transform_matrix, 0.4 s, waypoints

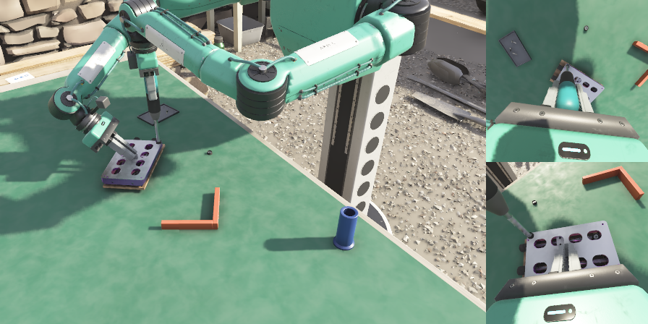R 645 -111 811, -54 48 -69, 65 76 2, 8. L 554 -130 963, -4 -4 -100, 35 94 -6, 33. Base. Camera 975 887 1527, -46 -66 -59, -82 57 0
right matrix: -0.531 0.652 -0.541 0.645 0.440 0.758 0.481 -0.111 0.724 0.017 -0.690 0.811; gripper: 0.008
left matrix: -0.936 0.349 -0.044 0.554 0.351 0.935 -0.044 -0.130 0.026 -0.057 -0.998 0.963; gripper: 0.033
base: 0.000 0.000 0.000

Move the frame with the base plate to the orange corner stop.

right matrix: -0.542 0.642 -0.543 0.642 0.454 0.767 0.453 -0.111 0.707 -0.001 -0.707 0.793; gripper: 0.000
left matrix: -0.935 0.350 -0.049 0.555 0.352 0.934 -0.052 -0.130 0.027 -0.066 -0.997 0.979; gripper: 0.000
